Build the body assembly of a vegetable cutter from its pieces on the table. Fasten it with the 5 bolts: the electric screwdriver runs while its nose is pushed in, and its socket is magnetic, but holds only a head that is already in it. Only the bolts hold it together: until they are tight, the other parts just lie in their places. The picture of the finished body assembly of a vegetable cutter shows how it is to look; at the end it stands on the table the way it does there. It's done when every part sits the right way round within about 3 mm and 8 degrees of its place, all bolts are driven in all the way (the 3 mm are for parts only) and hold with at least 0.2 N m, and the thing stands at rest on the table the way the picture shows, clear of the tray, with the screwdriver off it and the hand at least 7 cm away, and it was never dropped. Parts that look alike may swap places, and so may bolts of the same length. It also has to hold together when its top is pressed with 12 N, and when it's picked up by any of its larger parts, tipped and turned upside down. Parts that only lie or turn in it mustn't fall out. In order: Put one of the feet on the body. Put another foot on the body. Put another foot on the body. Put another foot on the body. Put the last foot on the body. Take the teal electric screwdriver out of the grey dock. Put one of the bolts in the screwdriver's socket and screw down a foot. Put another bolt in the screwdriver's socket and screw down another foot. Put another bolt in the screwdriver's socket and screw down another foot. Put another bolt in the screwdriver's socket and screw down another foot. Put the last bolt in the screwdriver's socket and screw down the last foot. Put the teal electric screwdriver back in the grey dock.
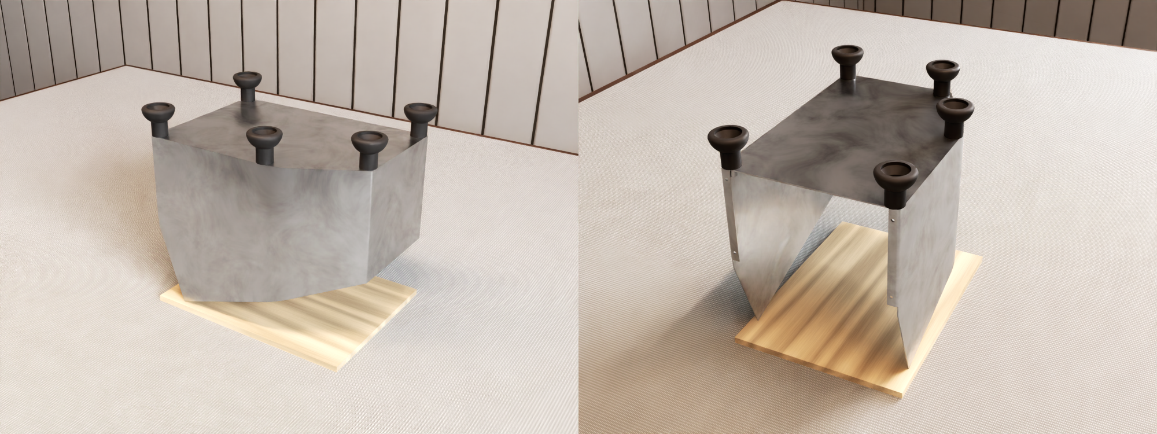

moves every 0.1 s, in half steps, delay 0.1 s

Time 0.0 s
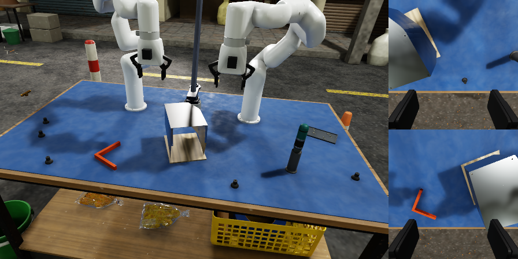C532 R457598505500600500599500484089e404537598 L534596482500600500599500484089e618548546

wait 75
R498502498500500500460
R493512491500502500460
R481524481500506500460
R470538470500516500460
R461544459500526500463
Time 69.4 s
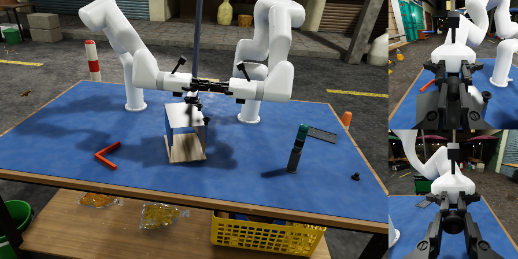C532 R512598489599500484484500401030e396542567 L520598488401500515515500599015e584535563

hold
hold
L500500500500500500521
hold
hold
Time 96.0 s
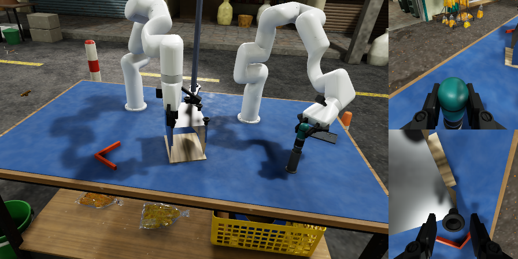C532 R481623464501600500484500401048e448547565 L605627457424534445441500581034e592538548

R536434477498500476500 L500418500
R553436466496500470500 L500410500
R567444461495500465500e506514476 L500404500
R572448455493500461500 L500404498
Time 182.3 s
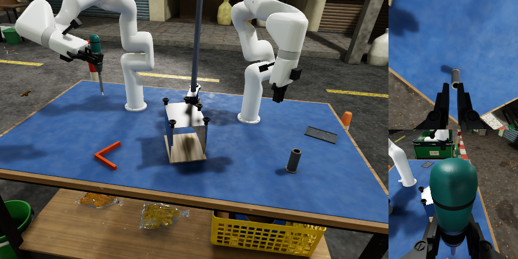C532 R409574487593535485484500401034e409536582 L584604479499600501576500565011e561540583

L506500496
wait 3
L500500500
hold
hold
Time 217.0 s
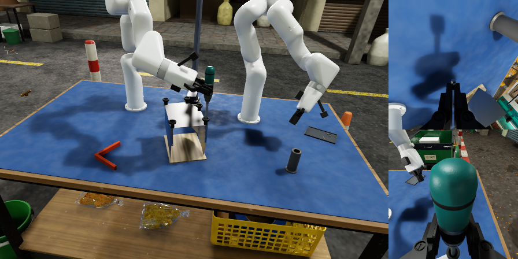C532 R513594471593535485484500401034e426537574 L614643503451582472469453417002e563537560

R506498500 L421480460450554502500
R506498506 L423478460448550502500
R502500506 L425478460444548500500
R498498502 L425480462442546500500
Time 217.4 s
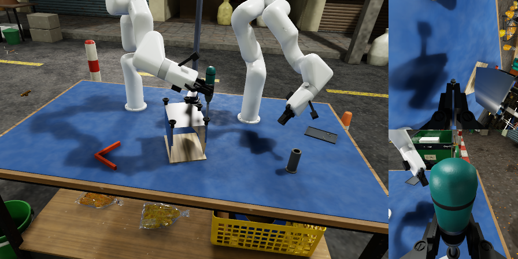C532 R514594472593534485484500401034e426537574 L598639494438570465443429459002e560538562

R494500498 L425478462442546498500e509498517
L429478463440542498500
L431476463436538495500
L430472465436536495500
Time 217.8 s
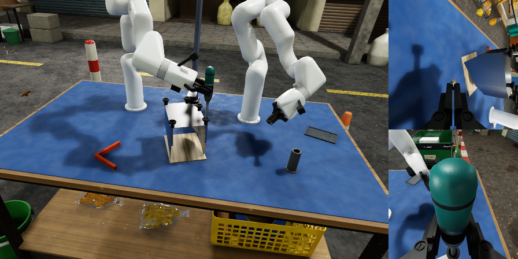C532 R513594471593534485484500401034e426537574 L582634486427555460436424513002e560538566

L432468465434534495500e511498511
L436470467434530495500
L438468469432526493500
L438464467430524491500e510498505
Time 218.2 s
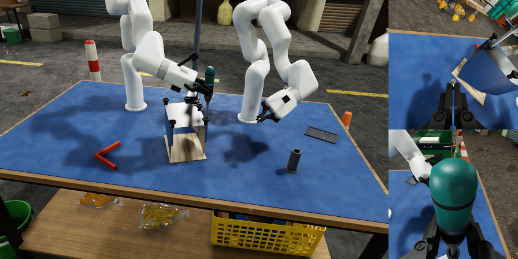C532 R514594471593535485484500401034e426537574 L567627478418538456442446561002e562537567

L442462468432520491500
L446460468434518493500
L450464472446514494500
L458472477464508495500
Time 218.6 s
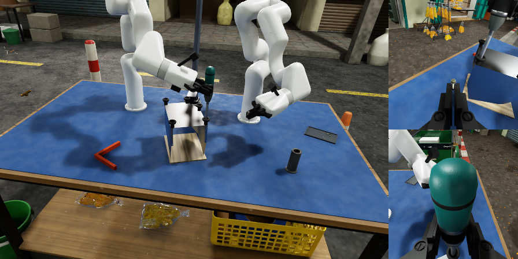C532 R514594471593535485484500401034e426537574 L555619471414521454451487586002e563537568

L467480483480502499500e499500508
L479488490490500499500
L486492495
L490494497
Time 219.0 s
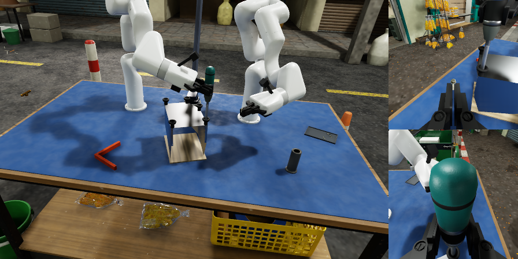C532 R514594471593534485484500401034e426537574 L549615468413517454453501588002e563537569

L494496498
L496496498
hold
hold
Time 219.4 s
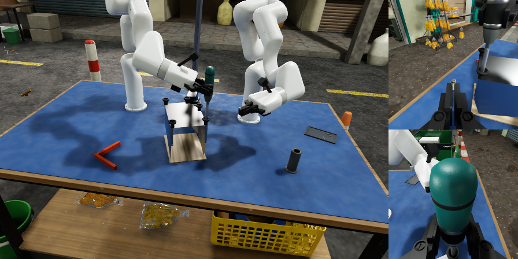C532 R514594471593534485484500401034e426537574 L547614468413517454453501588002e562538570

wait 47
R500502500
R500504500
R502504500
R502502500
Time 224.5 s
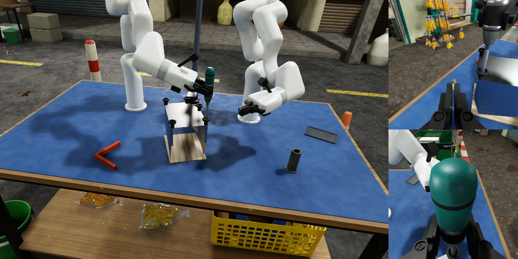C532 R514595471593535485484500401034e426537574 L547614468413517454453501588002e562538570

hold
R502500500
R500500500
hold
R496500500
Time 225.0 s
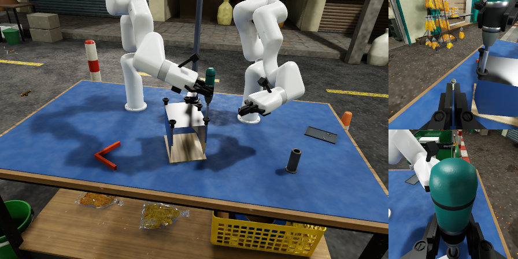C532 R514595471593535485484500401034e426538574 L547614468413517454453501588002e562538570

R496502498
R500502496
R504500498
R504500502
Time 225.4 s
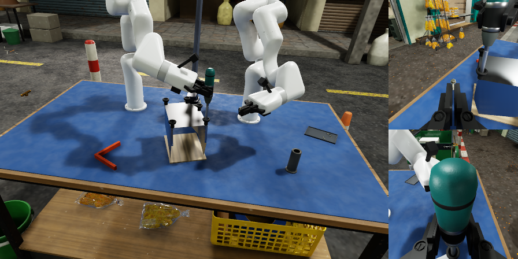C532 R514596471593534485484500401034e426538573 L547614468413516454453501588002e562538570

R504500504
R500500504
hold
R498502500
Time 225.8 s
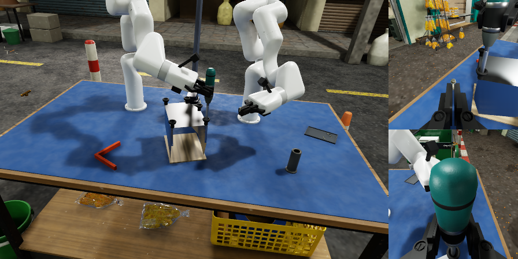C532 R514596471593535485484500401034e426538574 L547614468413516454453501588002e562538570

hold
R500506498
R500508500
R500512500
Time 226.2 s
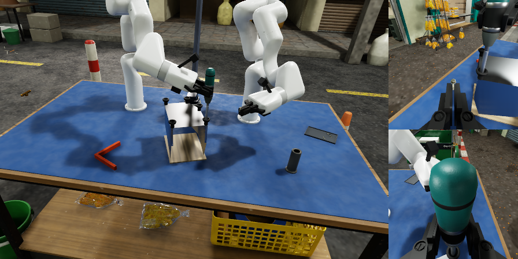C532 R514596471593534485484500401034e426538574 L547614468413516454453501588002e562538570

R500512500
hold
hold
hold
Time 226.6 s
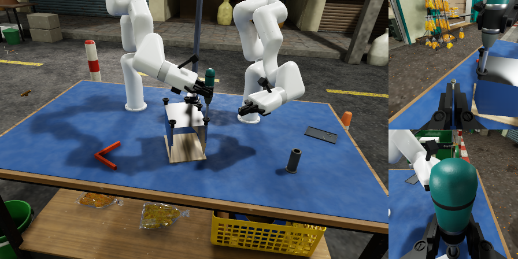C532 R514596471593534485484500401034e426538573 L547614468413516454453501588002e562538570

hold
hold
hold
hold
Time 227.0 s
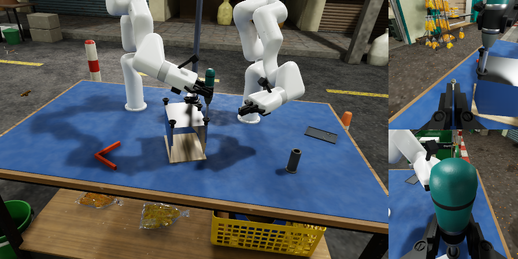C532 R514596471593534485484500401034e426538573 L547614468413516454453501588002e562538570

hold
hold
hold
hold
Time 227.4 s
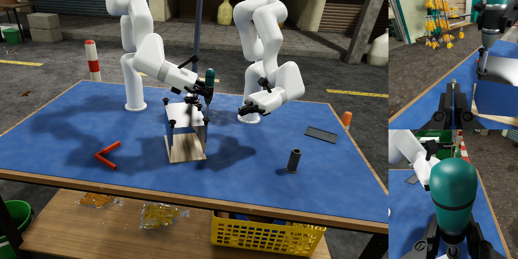C532 R514596471593534485484500401034e426538573 L547614468413516454453501588002e562538570

hold
hold
hold
hold
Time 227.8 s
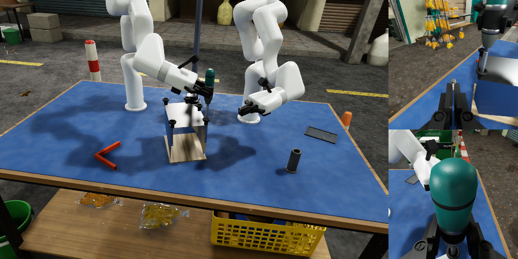C532 R514596471593534485484500401034e426538573 L547614468413516454453501588002e562538570

hold
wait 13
R500500500
R500490500
R500476500
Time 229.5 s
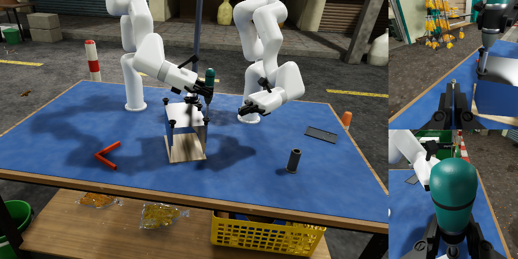C532 R514596471593535485484500401034e426538573 L547614468413516454453501588002e562538570

R502460500
R510442499
R518446499
R534448497
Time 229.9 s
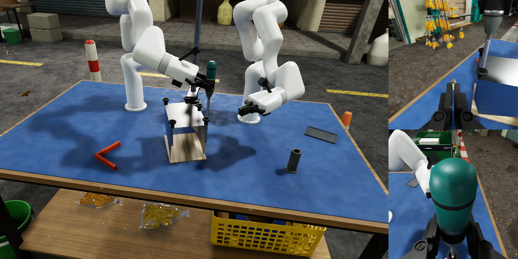C532 R515588471593535485484500401034e425537575 L547614468413516454453501588002e562538570

R549444492
R563450489
R575450490
R581452490
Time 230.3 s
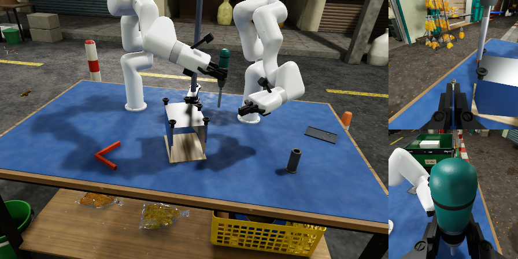C532 R527577469593535486484501401034e428538573 L547614468413517454453501588002e562538570

R579460488
R567480491
R545496493e529512486
R525506494
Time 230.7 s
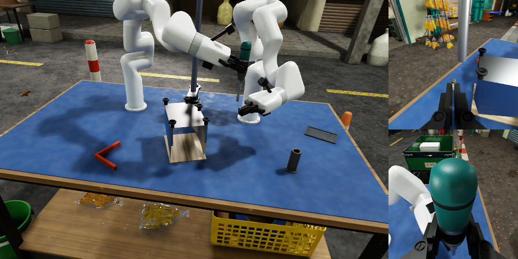C532 R542570467593535486484500401034e435541567 L547614468413517454453501588002e562538570

R512510497
R502510498
R500508500
hold
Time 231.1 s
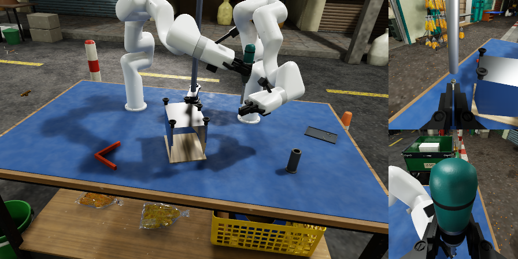C532 R545572467593534485484500401034e438542566 L547614468413517454453501588002e562538570

R498504500
hold
hold
hold
